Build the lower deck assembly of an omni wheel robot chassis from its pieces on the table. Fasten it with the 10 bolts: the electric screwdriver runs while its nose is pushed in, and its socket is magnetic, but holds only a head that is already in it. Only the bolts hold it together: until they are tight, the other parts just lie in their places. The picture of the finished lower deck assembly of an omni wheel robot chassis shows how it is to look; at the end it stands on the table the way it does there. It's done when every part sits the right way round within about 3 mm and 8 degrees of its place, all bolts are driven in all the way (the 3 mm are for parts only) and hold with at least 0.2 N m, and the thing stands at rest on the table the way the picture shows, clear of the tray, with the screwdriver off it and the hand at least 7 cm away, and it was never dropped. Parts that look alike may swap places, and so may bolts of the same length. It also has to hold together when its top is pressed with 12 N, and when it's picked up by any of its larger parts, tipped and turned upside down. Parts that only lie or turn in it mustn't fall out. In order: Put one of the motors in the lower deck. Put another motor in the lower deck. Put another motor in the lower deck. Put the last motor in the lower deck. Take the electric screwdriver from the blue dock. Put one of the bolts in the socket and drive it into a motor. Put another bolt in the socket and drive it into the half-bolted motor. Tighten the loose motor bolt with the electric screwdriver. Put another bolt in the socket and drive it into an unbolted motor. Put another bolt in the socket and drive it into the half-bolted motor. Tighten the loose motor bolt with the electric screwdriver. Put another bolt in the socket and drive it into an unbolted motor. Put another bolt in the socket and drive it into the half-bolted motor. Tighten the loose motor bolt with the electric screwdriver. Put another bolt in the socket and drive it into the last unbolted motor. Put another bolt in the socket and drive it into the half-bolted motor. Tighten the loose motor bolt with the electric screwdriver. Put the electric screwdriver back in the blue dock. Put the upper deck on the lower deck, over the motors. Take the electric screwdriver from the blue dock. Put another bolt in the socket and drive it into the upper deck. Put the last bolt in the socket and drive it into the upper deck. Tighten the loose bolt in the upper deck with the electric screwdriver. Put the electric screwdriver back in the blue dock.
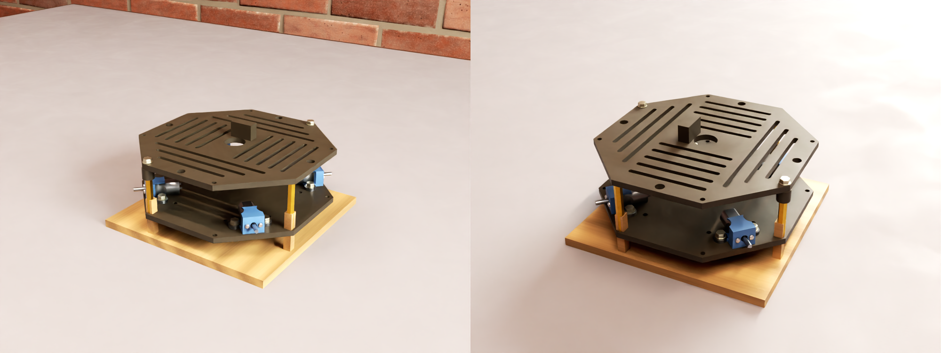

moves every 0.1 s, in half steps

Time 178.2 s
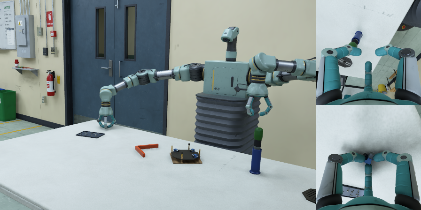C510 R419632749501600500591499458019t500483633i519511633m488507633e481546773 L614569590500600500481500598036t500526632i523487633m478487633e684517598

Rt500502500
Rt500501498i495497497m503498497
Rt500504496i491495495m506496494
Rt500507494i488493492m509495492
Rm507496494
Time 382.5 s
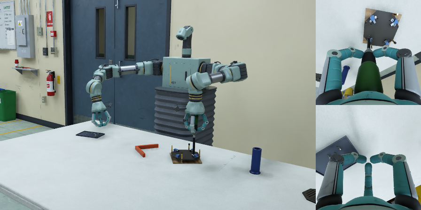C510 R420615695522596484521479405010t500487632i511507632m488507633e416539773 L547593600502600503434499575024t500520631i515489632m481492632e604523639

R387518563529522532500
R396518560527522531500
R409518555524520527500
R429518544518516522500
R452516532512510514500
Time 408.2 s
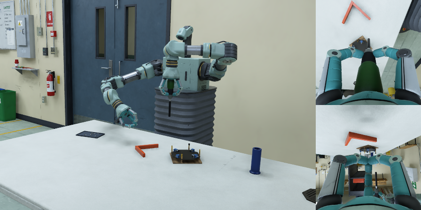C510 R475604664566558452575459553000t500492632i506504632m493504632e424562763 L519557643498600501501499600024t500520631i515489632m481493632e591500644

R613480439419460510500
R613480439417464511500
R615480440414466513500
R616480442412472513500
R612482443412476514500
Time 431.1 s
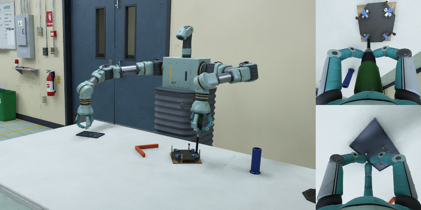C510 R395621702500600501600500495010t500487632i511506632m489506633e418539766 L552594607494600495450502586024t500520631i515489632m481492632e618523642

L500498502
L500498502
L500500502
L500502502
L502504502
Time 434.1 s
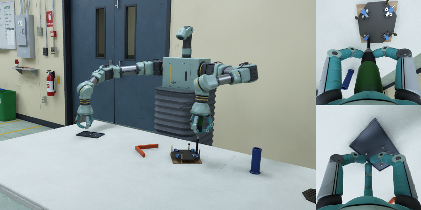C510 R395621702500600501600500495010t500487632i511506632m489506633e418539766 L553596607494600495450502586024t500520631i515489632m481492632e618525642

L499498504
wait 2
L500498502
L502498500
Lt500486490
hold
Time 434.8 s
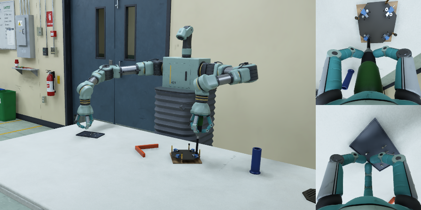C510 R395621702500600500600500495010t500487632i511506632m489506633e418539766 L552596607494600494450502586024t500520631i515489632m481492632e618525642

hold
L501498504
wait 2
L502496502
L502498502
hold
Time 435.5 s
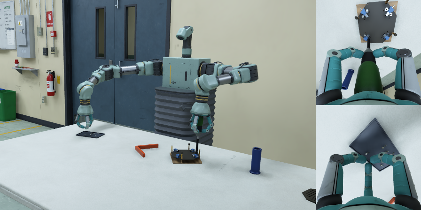C510 R395621702500600501600500495010t500487632i511506632m489506633e418539766 L553596607494600494450502586024t500520631i515489632m481492632e619525642

hold
hold
hold
hold
hold
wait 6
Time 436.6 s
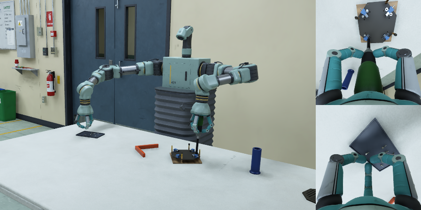C510 R395621702500600500600500495010t500487632i511506632m489506633e418539766 L553596607494600494450502586024t500520631i515489632m481492632e619525642

hold
hold
hold
hold
hold
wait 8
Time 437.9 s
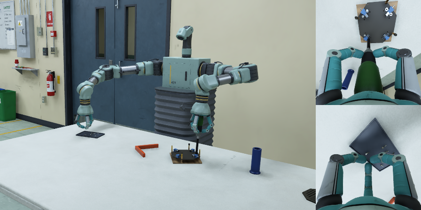C510 R395621702500600500600500495010t500487632i511506632m489506633e418539766 L553596607494600494450502586024t500520631i515489632m481492632e619525642

hold
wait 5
L500500502
L499504504
L499506504
L500510502
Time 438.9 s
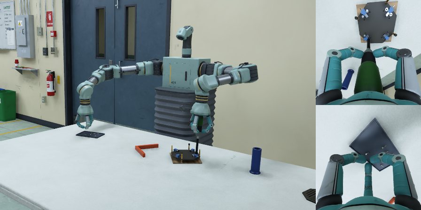C510 R395620702500600500600500495010t500487632i511506632m489506633e418539766 L552596607494600494450502586024t500520631i515489632m481492632e618525642

L502510502
hold
L502508502
Li479512482
hold
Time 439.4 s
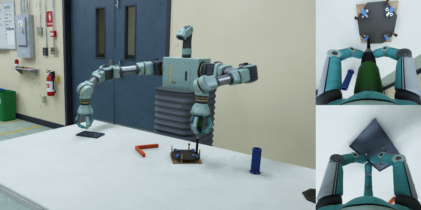C510 R395621702500600500600500495010t500487632i511506632m489506633e418539766 L552597607494600494450502586024t500520631i515489631m481492632e618525642

Lm524511481
hold
Li480513482
hold
Lm524510481
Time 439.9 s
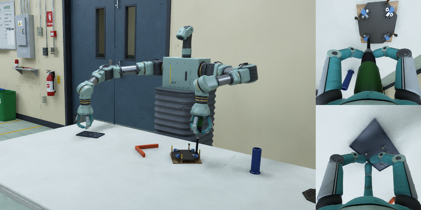C510 R395621702500600500600500495010t500487632i511506632m489506633e418539766 L552597607494600494450502586024t500520631i515489631m481493632e618525642

Lt500485490
hold
hold
hold
hold
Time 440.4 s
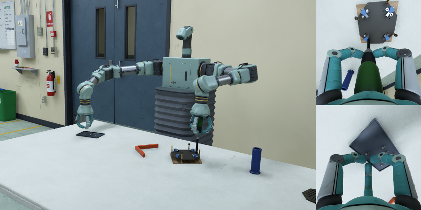C510 R395621702500600500600500495010t500487632i511506632m489506633e418539766 L552597607494600494450502586024t500520631i515489631m481492632e618525642

hold
hold
hold
hold
hold
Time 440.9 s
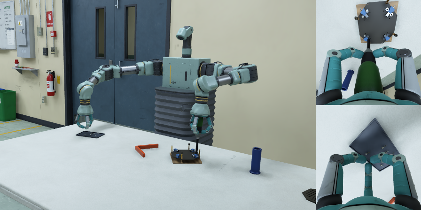C510 R395621702500600500600500495010t500487632i511506632m489506633e418539766 L552597607494600494450502586024t500520631i515489631m481492632e618525642

L504502501
L504498501
L504496501
L502496500
hold
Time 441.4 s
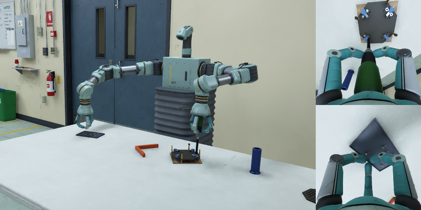C510 R395621702500600500600500495010t500487632i511506632m489506633e418539766 L552597607494600495450502586024t500520631i515489631m481492632e618525642

L502498502
hold
hold
hold
hold
hold
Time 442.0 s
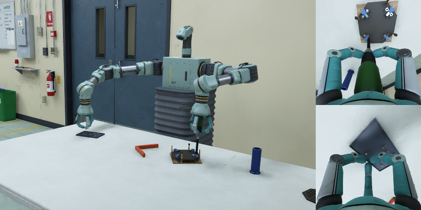C510 R395621702500600500600500495010t500487632i511506632m489506633e418539766 L552597607494600495450502586024t500520631i515489631m481492632e618525642

hold
hold
hold
hold
hold
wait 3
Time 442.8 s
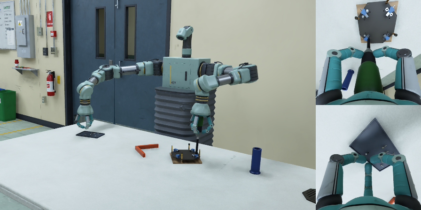C510 R395621702500600500600500495010t500487632i511506632m489506633e418539766 L552597607494600494450502586024t500520631i515489632m481492632e618525642

L502500502t500490494i484510489m518508488
Lt500497498i495503497m506503497
Lt500501500i501500500m499500500
Lt500502500i501499500m499499500
L500502502
hold
hold
Lt500500499
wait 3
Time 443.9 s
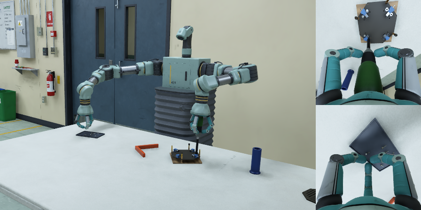C510 R395621702500600500600500495010t500487632i511506632m489506633e418539766 L552597607494600495450502586029t500523631i517487632m479491632e618525642

Li499501499
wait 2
Lm501500499
Lt500501500i501500499m499499499
Lt500503500i502499499m497498499
Li502499500
Lt500501500m498499500
Lt500500501i502499501m500499501
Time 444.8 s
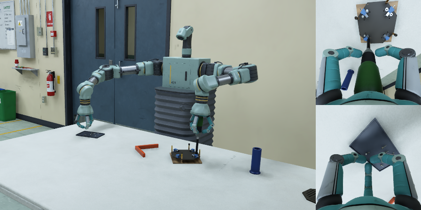C510 R395621702500600500600500495010t500487632i511506632m489506633e418539766 L552597607494600495450502586033t500525631i519487631m477490631e618525642

Lt500500501i503500501m501498501
hold
Lt500501501
Lt500498501i500501501m501500501
Lt500495501i497503501m508504501
Lt500495500m506503500
Lt500496500i496503500
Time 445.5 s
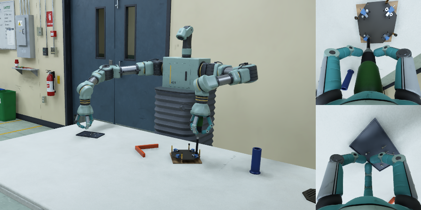C510 R395620702500600500600500495010t500487632i511506632m489506633e418539766 L552597607495600495450502586028t500522633i519489633m481489634e618525642

Lt500501500i495503500m500500499
Lt500500499i497501498m504502498
Lt500492494i488507491m514508490
Lt500484490i480511483m523513483
Lt500482488i476513479m526515478
L500502502
L500504502i477513480
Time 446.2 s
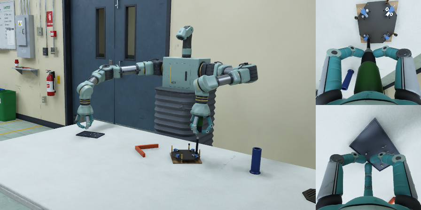C510 R395621702500600500600500495010t500487632i511506632m489506633e418539766 L552597607495600495450502586024t500520631i517491632m483490632e618525642

L500510502m524514479
L500514502t500484489i477512481
L500516502i478512481m524514480
L502516502
Lt500485490
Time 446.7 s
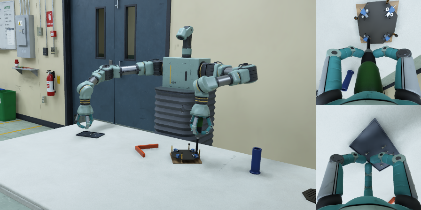C510 R395620702500600500600500495010t500487632i511506632m489506633e418539766 L552598607495600494449502586024t500520631i517490632m482490632e618526642

Li478512482
Lm523514481
L502514502
Li479512482
hold
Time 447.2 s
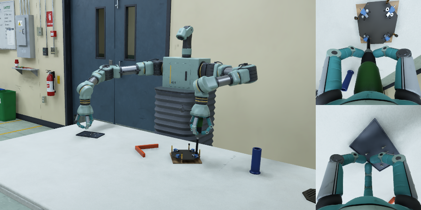C510 R395621702500600500600500495010t500487632i511506632m489506633e418539766 L552598607495600494449502586024t500520631i517490632m482490632e618526642

hold
hold
L502514502
hold
hold
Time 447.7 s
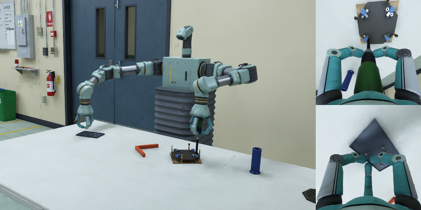C510 R395621702500600500600500495010t500487632i511506632m489506633e418539766 L552598607495600494449502586024t500520631i517490632m482490632e618526642

L502514502
hold
L502516502
hold
hold
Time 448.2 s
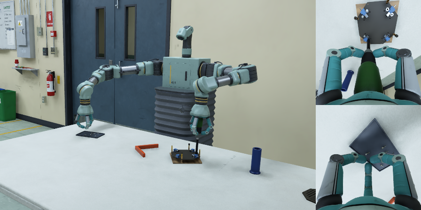C510 R395620702500600500600500495010t500487632i511506632m489506633e418539766 L552598607495600494449502586024t500520631i517490632m482490632e617526642

hold
L504516503i479514482
hold
Lm526510481
hold
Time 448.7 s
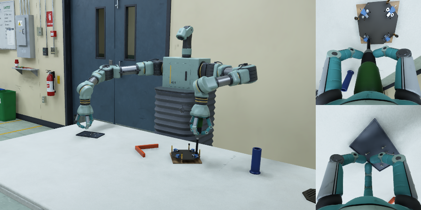C510 R395620702500600500600500495010t500487632i511506632m489506633e418539766 L552598607494600494449503586024t500520631i514487631m480493632e618526642

hold
Lm525510481
Li481515483
hold
hold
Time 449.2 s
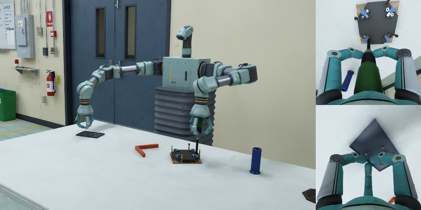C510 R395620702500600500600500495010t500487632i511506632m489506633e418539766 L552598607494600494450503586024t500520631i514487631m480493632e618526642

hold
hold
hold
hold
hold
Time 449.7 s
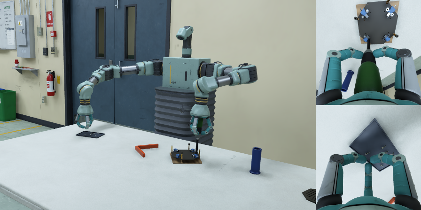C510 R395620702500600500600500495010t500487632i511506632m489506633e418539766 L552598607494600494450503586024t500520631i514487631m480493632e618526642

hold
hold
hold
L504514503
L504510503
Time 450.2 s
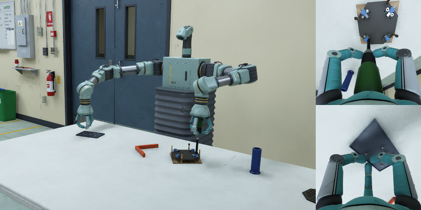C510 R395620702500600500600500495010t500487632i511506632m489506633e418539766 L552598607494600494450503586024t500520631i514487631m480493632e618526642

L504506503
L504500503
L504496503
L504494503
L504496503
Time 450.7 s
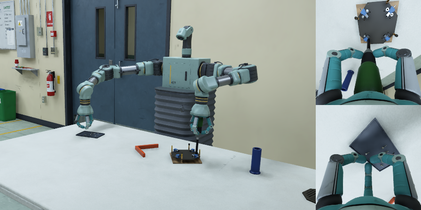C510 R395621702500600500600500495010t500487632i511506632m489506633e418539766 L552598607494600494450502586024t500520631i514487632m481493632e618525642

L504498503
hold
Lm524510482
Li481515483
hold
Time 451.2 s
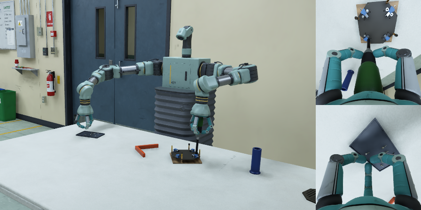C510 R395621702500600500600500495010t500487632i511506632m489506633e418539766 L552597607494600494450502586024t500520631i514487632m481493632e618525642

hold
Li482515483m524509482
hold
hold
hold
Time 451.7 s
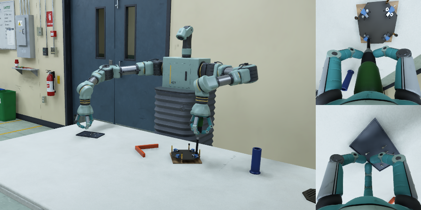C510 R395620702500600500600500495010t500487632i511506632m489506633e418539766 L552597607494600494450502586024t500520631i514487632m481493632e618525642

hold
hold
hold
Lm524510482
hold
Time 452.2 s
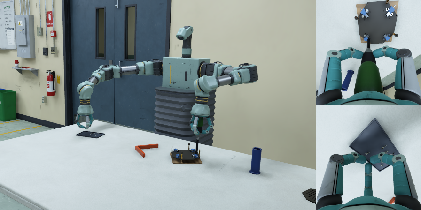C510 R395621702500600500600500495010t500487632i511506632m489506633e418539766 L552597607494600494450502586024t500520631i515487632m481493632e618525642

hold
hold
hold
hold
hold
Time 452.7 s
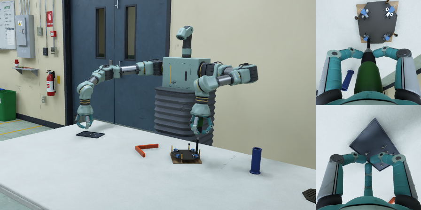C510 R395621702500600500600500495010t500487632i511506632m489506633e418539766 L552597607494600494450502586024t500520631i514487632m481493632e618525642

hold
hold
hold
hold
hold
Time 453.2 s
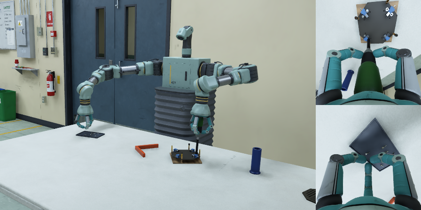C510 R395621702500600500600500495010t500487632i511506632m489506633e418539766 L552597607494600494450502586024t500520631i515487632m481493632e618525642

L501498504
L499498506498500498500
L496498511493500495500t500486490
L490498521486500489500
L484500530477498484500
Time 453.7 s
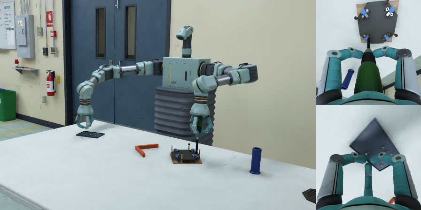C510 R395621702500600501600500495010t500487632i511506632m489506633e418539766 L552597608496600491450506586024t500520631i515487632m481493632e618525642

L479502539469498480500
L476504544462498477500i481514482
L473506546458498476500
L476506544460498476500
L479502537467498482500
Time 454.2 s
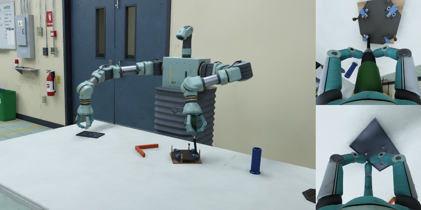C510 R395621702500600501600500495010t500487632i511506632m489506633e418539766 L548599615511594467451534580024t500520631i515487632m481493632e609522640

L486492524480498486500
L491478506495500493500
L495460483514506499500
L497448459532510504500
L500448433551516511500m523510482
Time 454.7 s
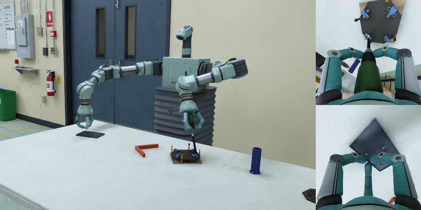C510 R395621702500600500600500495010t500487632i511506632m489506633e418539766 L546595615516592465455538581024t500520631i514488632m481493632e604518640

L503458419560520515500
L505480418562520519500
L505498430552518518500
L505510452536512513500
L503512472521508508500
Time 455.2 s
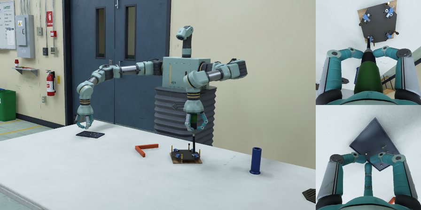C510 R395621702500600501600500495010t500487632i511506632m489506633e418539766 L546592601505600501463501593024t500520631i514488632m481493632e602520639

hold
hold
hold
hold
hold
hold
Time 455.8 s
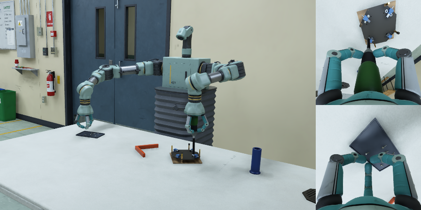C510 R395621702500600501600500495010t500487632i511506632m489506633e418539766 L546593599503600505465497593024t500520631i514488632m481493632e601522639

hold
hold
hold
hold
hold
hold
hold
hold
hold
hold
hold
hold
Lm523510483
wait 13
Lm523511483
hold
hold
hold
Lm523510483
hold
L502498502
L503502505500496500500
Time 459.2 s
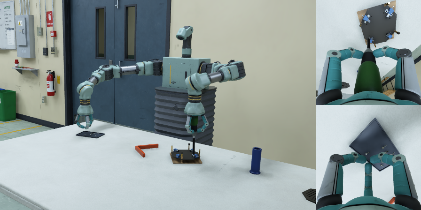C510 R395621702500600501600500495010t500487632i511506632m489506633e418539766 L546594599503600505465497593024t500520631i514487632m481494632e601522639

L503508507500494500500
L505510507500494500500
L503508505
L503506505
L502502502498496500500
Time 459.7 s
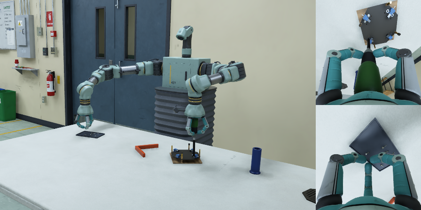C510 R395621702500600501600500495010t500487632i511506632m489506633e418539766 L547596600503600505462497592024t500520631i514488632m481494632e601523639

L502500502498482500500
L502498502498466500500
L503498505496448497500
L503498505496434497500i481513482
L501498506495424495500
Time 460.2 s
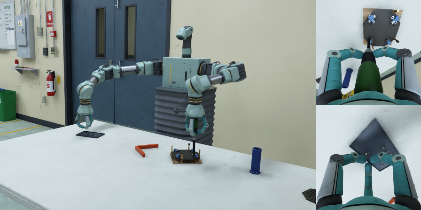C510 R395621702500600500600500495010t500487632i511506632m489506633e418539766 L547596600503600504437499578024t500520631i514487632m481494632e602524639

L501498504495418495500
L499498504495414495500
L500498502497412495500
L502500502496416497500
L502500500496420497500
